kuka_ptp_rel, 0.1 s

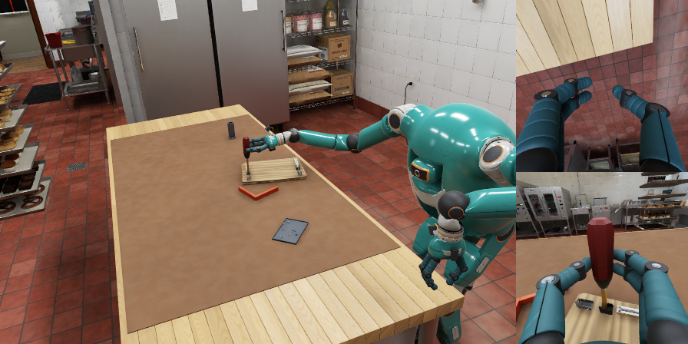R joints 25 53 32 71 99 -30 35, 606 -665 911, 99 -5 -10, -5 -100 0, 24, tips 0 -21 145, 12 21 146, -12 21 146. L joints 69 105 -47 118 -79 80 -161, 411 399 893, 0 0 -100, -96 27 0, 29, tips 0 24 145, 12 -22 146, -12 -23 146. Torso joints 403. Base. Camera 1092 1040 1669, -26 -85 -45, -94 33 -7

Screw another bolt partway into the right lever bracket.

R: PTP_REL {A1 0.14, A2 -0.14, A3 0.05, A4 -0.22, A5 0.11, A6 -0.10, A7 -0.36}
R: GRIP(9.0)
L: PTP_REL {A1 0.02, A2 -0.05, A3 0.01, A4 -0.01, A5 -0.02, A6 0.05, A7 0.03}
